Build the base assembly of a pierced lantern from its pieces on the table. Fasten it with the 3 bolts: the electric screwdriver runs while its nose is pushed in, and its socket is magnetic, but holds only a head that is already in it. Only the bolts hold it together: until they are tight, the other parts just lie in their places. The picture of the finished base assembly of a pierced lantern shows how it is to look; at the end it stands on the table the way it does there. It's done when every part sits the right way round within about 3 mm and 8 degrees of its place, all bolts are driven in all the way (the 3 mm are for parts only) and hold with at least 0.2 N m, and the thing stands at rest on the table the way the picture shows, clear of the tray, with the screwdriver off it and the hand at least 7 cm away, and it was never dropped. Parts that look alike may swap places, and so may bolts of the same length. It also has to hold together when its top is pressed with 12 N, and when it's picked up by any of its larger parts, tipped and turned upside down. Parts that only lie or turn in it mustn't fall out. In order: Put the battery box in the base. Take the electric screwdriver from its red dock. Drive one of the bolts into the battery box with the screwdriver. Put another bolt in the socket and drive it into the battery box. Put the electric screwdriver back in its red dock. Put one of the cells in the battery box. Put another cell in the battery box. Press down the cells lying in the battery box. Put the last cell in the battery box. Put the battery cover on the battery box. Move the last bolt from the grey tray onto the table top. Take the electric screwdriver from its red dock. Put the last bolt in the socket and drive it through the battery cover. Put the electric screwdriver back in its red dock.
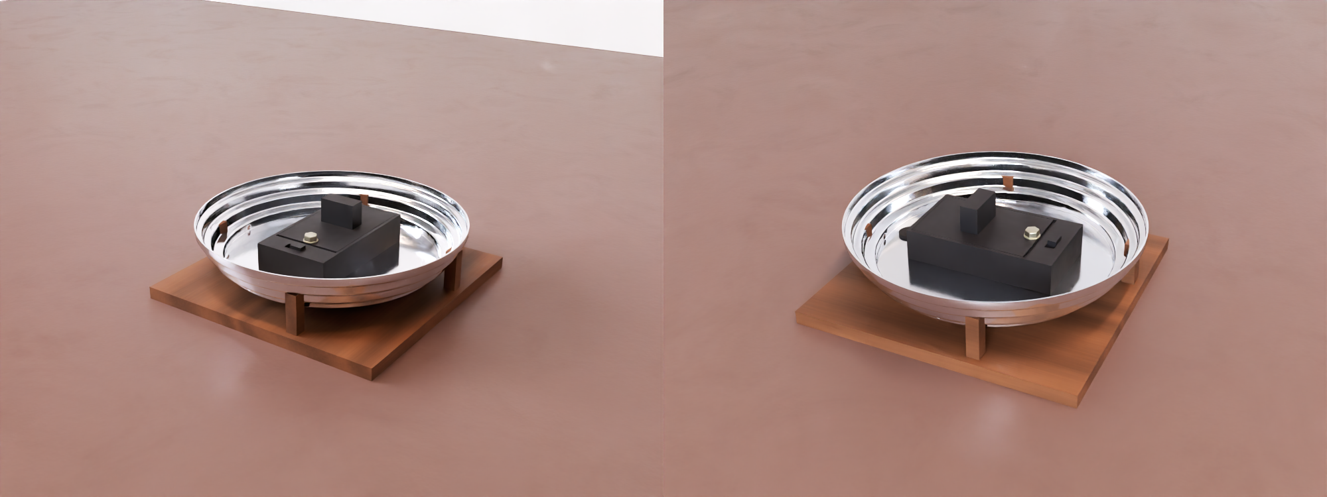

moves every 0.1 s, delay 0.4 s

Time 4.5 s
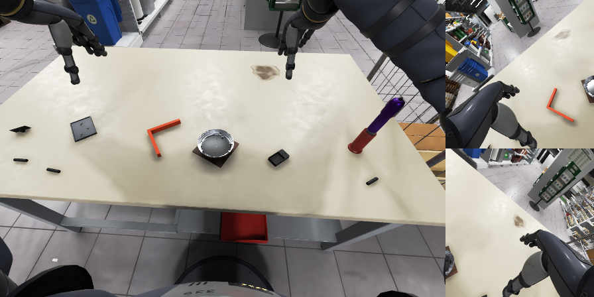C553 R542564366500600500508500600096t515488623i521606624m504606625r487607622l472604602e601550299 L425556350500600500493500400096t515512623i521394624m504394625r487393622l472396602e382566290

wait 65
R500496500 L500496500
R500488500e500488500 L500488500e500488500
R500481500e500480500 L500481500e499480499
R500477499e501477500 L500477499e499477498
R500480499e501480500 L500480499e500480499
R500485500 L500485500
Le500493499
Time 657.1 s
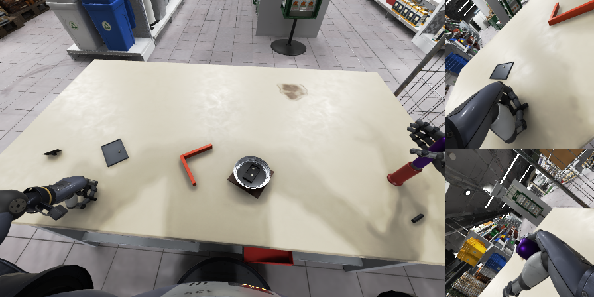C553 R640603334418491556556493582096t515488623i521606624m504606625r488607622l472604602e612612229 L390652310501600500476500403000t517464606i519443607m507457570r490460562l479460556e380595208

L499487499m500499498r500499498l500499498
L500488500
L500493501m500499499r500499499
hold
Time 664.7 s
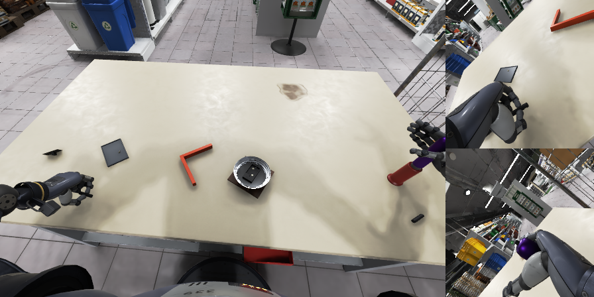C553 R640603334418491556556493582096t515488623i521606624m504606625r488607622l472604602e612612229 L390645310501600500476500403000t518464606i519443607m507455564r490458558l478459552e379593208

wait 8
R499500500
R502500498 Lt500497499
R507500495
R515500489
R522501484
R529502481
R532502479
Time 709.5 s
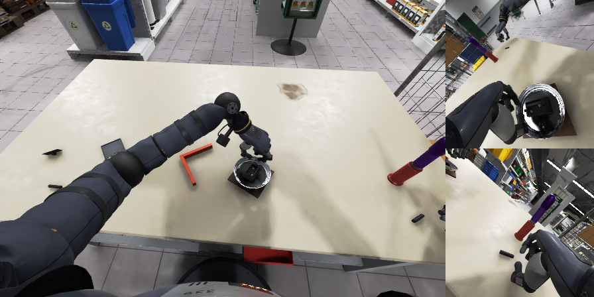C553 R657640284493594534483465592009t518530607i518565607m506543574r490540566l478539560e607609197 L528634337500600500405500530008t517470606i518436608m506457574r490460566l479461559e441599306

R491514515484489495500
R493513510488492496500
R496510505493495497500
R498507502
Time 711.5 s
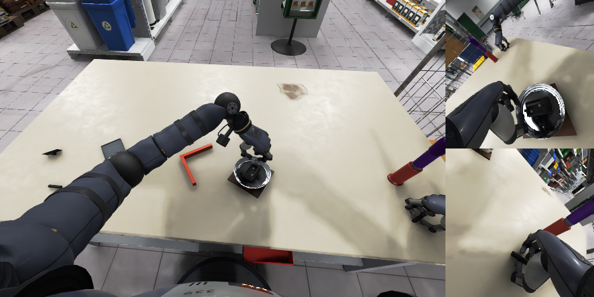C553 R652652291500600500459500591009t518530606i518564607m506543574r490540566l478539560e620600207 L528634337500600500405500530008t517470606i518436608m506457574r490460566l479461559e441599306

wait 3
Ri500501502e496505502
Ri499501502
hold
R500504499i499502502
Rt499499500
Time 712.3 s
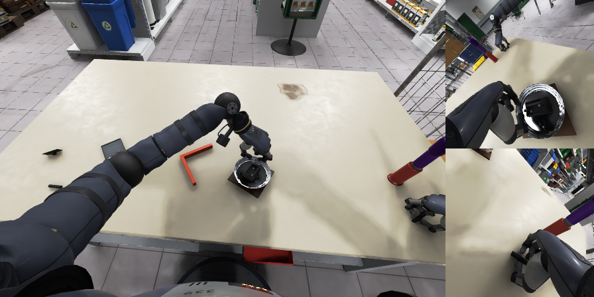C553 R653652291500600500459500591009t518530606i518564607m506543574r490540566l478539560e620601208 L528634337500600500405500530008t517470606i518436608m506457574r490460566l479461559e441599306

Rt500499500
hold
Ri499503502
hold
Rt500500501
hold
hold
Ri499504502
hold
hold
Ri499504503
hold
hold
hold
hold
Rt501499500
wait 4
Ri499505503
hold
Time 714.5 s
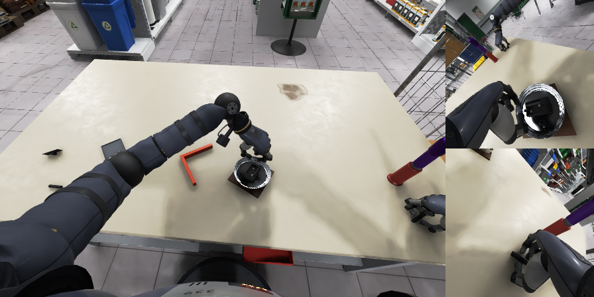C553 R653652291500600500459499591010t517529606i518564607m506543574r490540566l478539560e619601208 L528634337500600500405500530008t517470606i518436608m506457574r490460566l479461559e441599306

hold
Rt499500500
hold
hold
hold
Ri498505503
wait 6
Ri499503502
R500503500t500501500i499502502
R500502501t501502500i500500501
R499502502t500502499i500498500m500500499
R499502503t501504499i501497499m500500497r500500497l501500497
R498502503i500497499
R498502503t500503499m500500497r500500497
R498502503i500499500m500500497r500500497l500500498
R498502503t500502500i500499501m500500497r500500497l500500498
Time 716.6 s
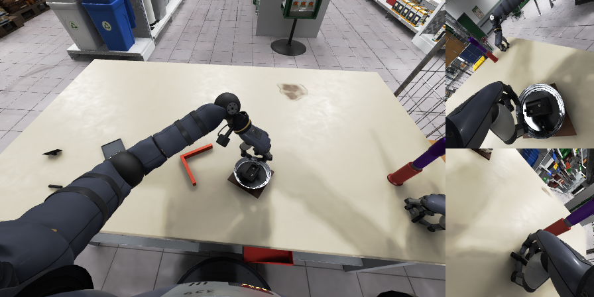C553 R652652292500600500459500591007t518531606i518562607m506543573r490540566l478539559e619601208 L528634337500600500405500530008t517470606i518436608m506457574r490460566l479461559e441599306

Rt500502500m500500497l500500498
R499501502t500502500i500499501m500500497r500501498l500501498
Rt500503500r500501498l500501498
Ri500499501m500501498
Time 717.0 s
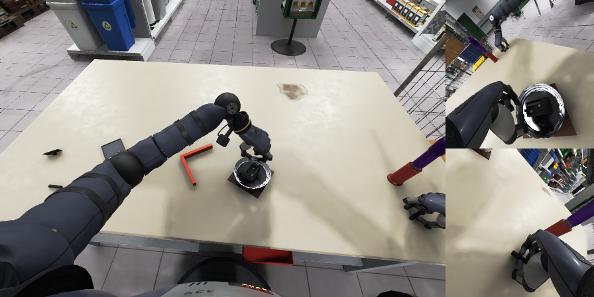C553 R652652293500600500459500591002t518534605i519558605m506543569r490540561l479539556e619601209 L528634337500600500405500530008t517470606i518436608m506457574r490460566l479461559e441599306

Rr499501499l500501498
Rl500501499
Rt500501500i500501501m500500501l500500501
Rm500500502r500500502
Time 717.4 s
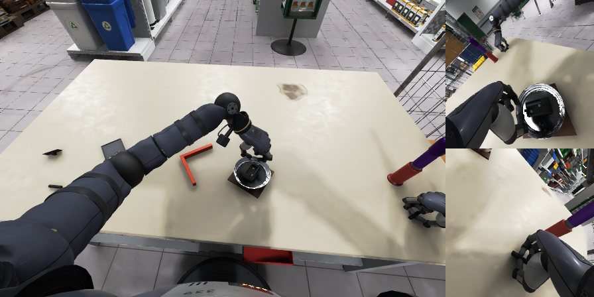C553 R652652294500600500459500591000t518535605i519557606m507543566r490541559l479540553e619601209 L528634337500600500405500530008t517470606i518436608m506457574r490460566l479461559e441599306

Rm500500503r500500503l501499503
Rt500500501m500500504r500500503l501499503
Ri499501501r500500503
Rm500500503l500499502
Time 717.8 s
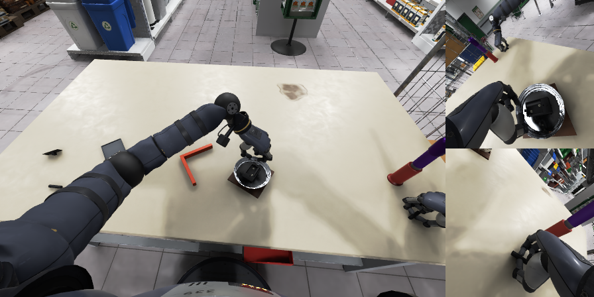C553 R652652294500600500459500591000t518535605i519557606m507544566r490541559l478541553e619601209 L528634337500600500405500530008t517470606i518436608m506457574r490460566l479461559e441599306

Rm500500502r500499502
Ri500501501m500500502l500500501
Rl500500501
Rm500500501r500500501
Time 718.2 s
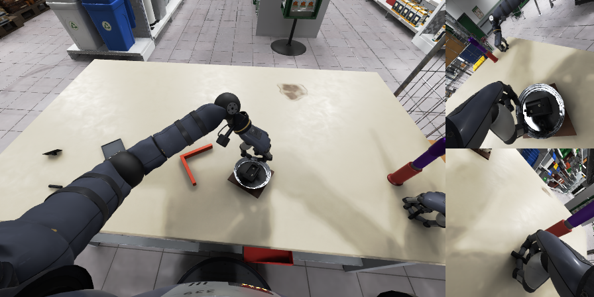C553 R652652294500600500459500591000t518535606i519557606m507544570r490541562l479540556e619601209 L528634337500600500405500530008t517470606i518436608m506457574r490460566l479461559e441599306

hold
Rm500500501
Rt500499500
Rl500500501
hold
